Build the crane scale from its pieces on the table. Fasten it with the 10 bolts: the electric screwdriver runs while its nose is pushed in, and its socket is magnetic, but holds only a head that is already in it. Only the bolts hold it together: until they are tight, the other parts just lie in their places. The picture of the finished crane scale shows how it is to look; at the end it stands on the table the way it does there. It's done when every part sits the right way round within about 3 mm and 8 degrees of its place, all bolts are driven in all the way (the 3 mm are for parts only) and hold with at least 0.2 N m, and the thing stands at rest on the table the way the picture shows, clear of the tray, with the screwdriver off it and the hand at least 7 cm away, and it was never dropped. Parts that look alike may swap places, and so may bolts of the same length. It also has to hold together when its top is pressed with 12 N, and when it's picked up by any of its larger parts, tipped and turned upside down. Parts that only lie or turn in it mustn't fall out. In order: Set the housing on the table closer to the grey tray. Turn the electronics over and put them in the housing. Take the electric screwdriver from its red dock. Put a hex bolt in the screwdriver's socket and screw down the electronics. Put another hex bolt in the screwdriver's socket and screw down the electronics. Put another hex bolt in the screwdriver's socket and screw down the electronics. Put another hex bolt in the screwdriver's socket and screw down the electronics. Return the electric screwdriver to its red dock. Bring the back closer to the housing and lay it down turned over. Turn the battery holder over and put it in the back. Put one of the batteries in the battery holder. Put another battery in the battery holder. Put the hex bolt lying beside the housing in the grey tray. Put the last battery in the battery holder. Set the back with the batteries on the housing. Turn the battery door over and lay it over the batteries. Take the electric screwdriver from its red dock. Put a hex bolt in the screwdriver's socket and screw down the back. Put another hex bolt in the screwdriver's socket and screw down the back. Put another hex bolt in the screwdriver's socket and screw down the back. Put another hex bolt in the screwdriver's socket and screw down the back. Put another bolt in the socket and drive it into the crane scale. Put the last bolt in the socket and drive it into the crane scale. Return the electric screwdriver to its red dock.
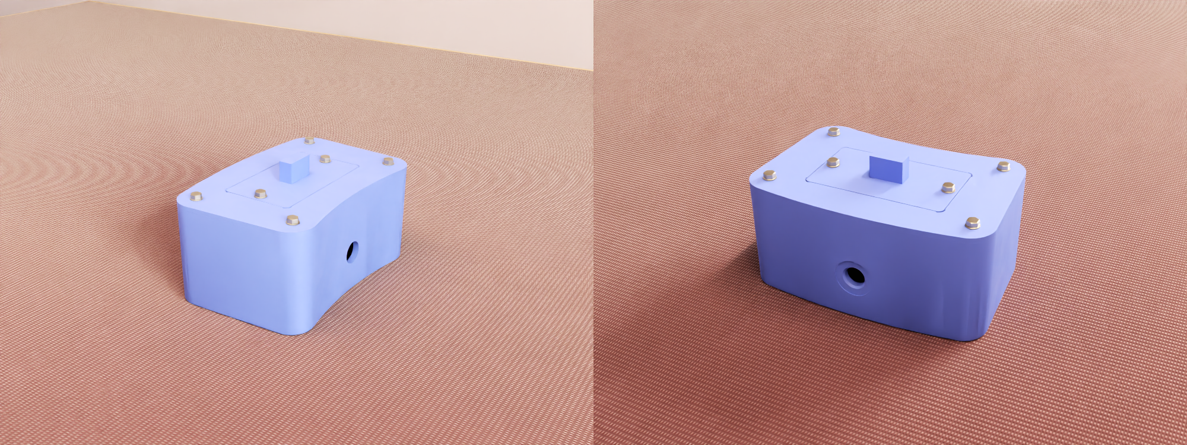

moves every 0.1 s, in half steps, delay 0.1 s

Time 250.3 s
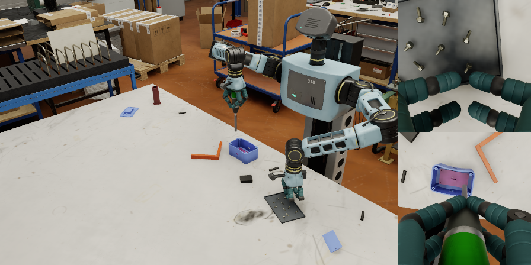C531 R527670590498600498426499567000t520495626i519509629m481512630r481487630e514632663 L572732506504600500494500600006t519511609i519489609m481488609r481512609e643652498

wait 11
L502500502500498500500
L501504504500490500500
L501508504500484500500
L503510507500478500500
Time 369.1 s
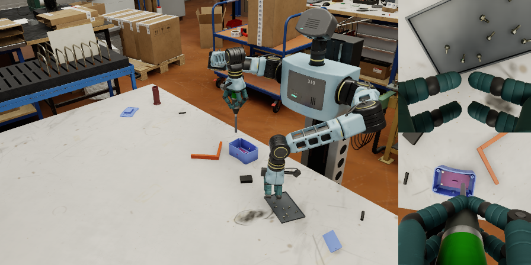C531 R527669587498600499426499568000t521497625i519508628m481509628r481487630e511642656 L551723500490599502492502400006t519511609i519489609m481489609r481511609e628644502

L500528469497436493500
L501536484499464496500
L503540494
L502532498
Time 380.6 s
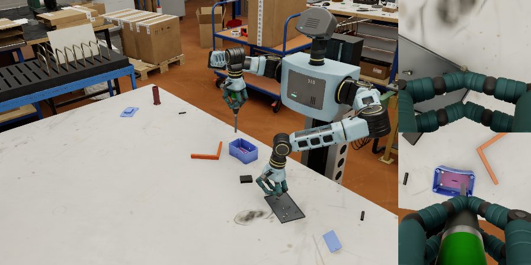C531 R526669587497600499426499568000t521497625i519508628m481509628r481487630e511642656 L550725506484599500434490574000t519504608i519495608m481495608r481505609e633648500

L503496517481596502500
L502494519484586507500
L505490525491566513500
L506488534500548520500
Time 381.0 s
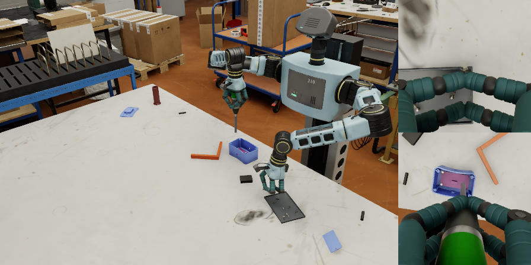C531 R526669587497600499426499568000t521497625i519508628m481509628r481487630e511642656 L551724508482598499481498598000t519504608i519495608m481495608r481505609e634647500

L505486540505534525500
L504484544509528528500
L504482544511526529500
L506482544511526527500
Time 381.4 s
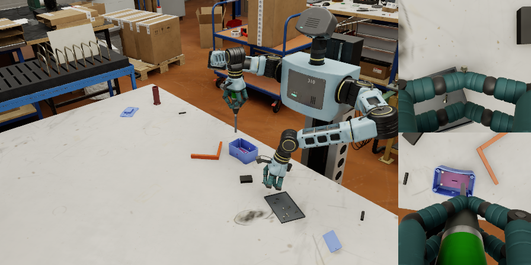C531 R526669587497600499426499568000t521497625i519508628m481509628r481487630e511642656 L551722514470595505506497600000t519504608i519495608m481495608r481505609e641648499

L506482544511526527500
L506482544511528529500
L506484544511528529500
L504486544511526529500
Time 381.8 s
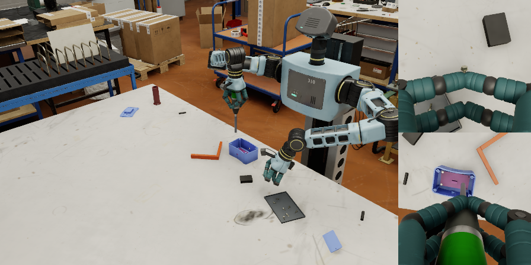C531 R526669587497600499426499568000t521497625i519508628m481509628r481487630e511642656 L551719521458589516521493597000t519504608i519495608m481495609r481505609e648651498

L502486543511526529500t500495496i500508494
L501486545511526529500
L501486545511526529500
L503484545511528529500
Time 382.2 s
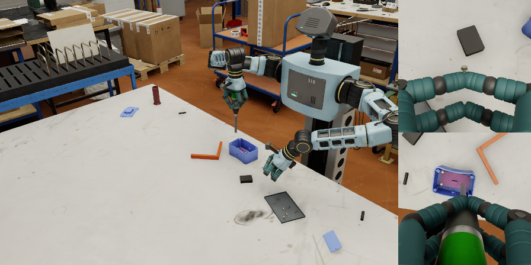C531 R526669587497600499426499568000t521497625i519508628m481509628r481487630e511642656 L551717527449582526535492593000t519504608i519496608m481495609r481505609e653654498

L506484544511528529500
R505498497 L508484542511528529500
R509496483496500497500e504488491 L506486544511526529500
R517496467493500493500e507478485 L501488545511526529500
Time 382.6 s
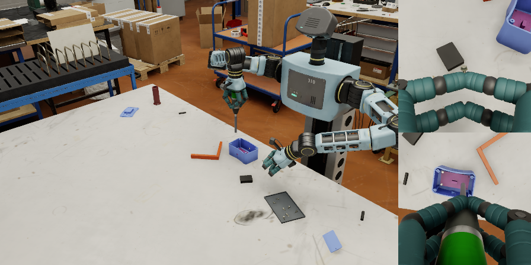C531 R526669587497600499426499568000t521497625i519508628m481509628r481487630e511642656 L552714536442570540552494585000t519504608i519496608m481495609r481505609e657657498

R521494453492500490500e510472480 L498490544513526529500t500497498i500504497m500506496r500494496
R525494446488500488500e509474473 L491490545512524531500t500498499i500502499m500504498r500496498e493532503
R524494441488500488500 L480492549517516530500
R522492437486500487500 L470494551519508528500i500503498m500505497
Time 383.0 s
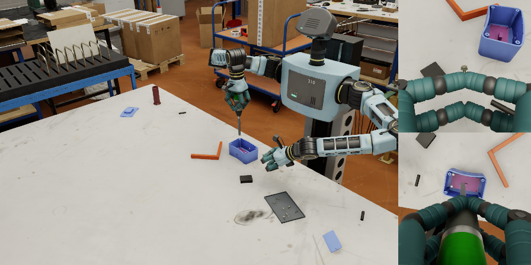C531 R529669580502600495426505567000t521497625i519508628m481508628r481487630e512638653 L552713543438558553564498577000t519504608i519496608m481494609r481506609e658662498

R522492437486500487500 L461498552521502527500r500495496
R524490437486500487500 L458500549520500524500i500504497m500506496r500494496
R526490442488500489500 L459502545520500522500t500497498i500505497e473574515
R524492452489500492500 L464502538517500520500t500497497i500505496m500507495r500493495
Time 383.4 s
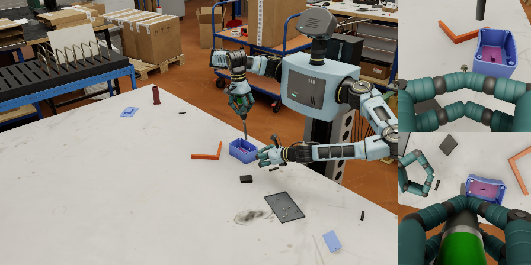C531 R533668570509599489427514567000t521497625i519508628m481508628r481487630e513637646 L546712551433542561567499574000t519504609i519496608m481494609r481506609e655669499

R516494469493500495500 Lt500496497i500506496m500508494r500492494
L489500512i500506495
Lt500495497i500507495m500509494r500491494
L499498504502498502500t500495496m500509493r500491493
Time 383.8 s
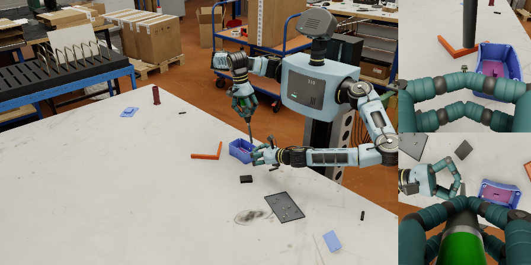C531 R536667563513598485428520566000t521497625i519508628m481508628r481487630e514638642 L541712555430532564567499574000t519504608i519496608m481495609r481506609e652678501

Li500508494m500510492r500490492
Lt500495496
hold
hold
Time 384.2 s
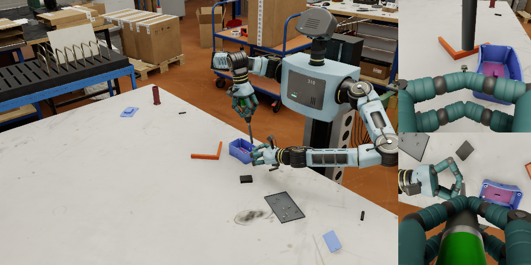C531 R536667563513598484428520566000t521497625i519508628m481508628r481487630e514638642 L541712555429531564567499574000t519504608i519496608m481495609r481505609e652678501

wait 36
L501498504
L503490505498502500500e500502502
L505484507
L503482507
L501484506
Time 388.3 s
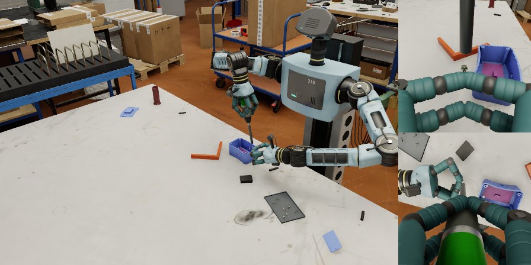C531 R536667563513598484428520566000t521497625i519508628m481508628r481487630e514638642 L541711556430531564567500574000t519504608i519496608m481495609r481505609e652678501

Le500506502
hold
L501496504
hold
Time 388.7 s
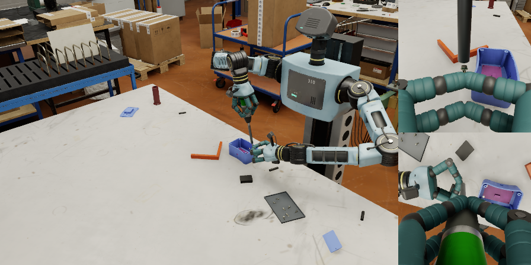C531 R536667563513598484428520566000t521497625i519508628m481508628r481487630e514638642 L541709556430532564567500574000t519504608i519496608m481495609r481505609e652678501

hold
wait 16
R503498505
R505500507
R505504505
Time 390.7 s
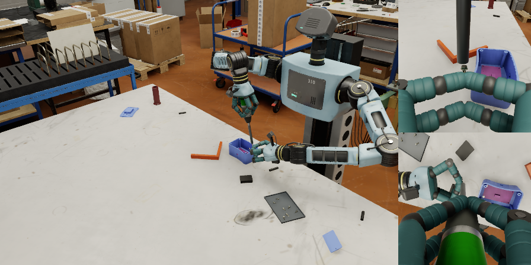C531 R536667563513598484428520566000t521497625i519508628m481508628r481487630e514638642 L541709557430532564567500574000t519504608i519496608m481495609r481505609e652678501

R503506505
R502506502
R500506502
R500504502
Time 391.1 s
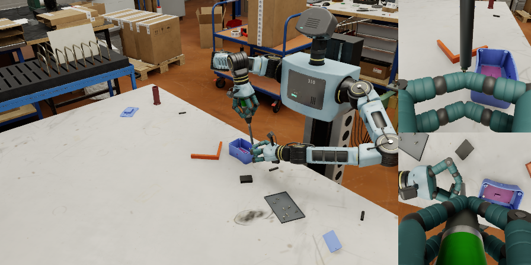C531 R536668563513598484428520566000t521497625i519508628m481508628r481487630e514638642 L541709557430532564567500574000t519504608i519496608m481495609r481505609e652678501

R500504502
hold
hold
hold
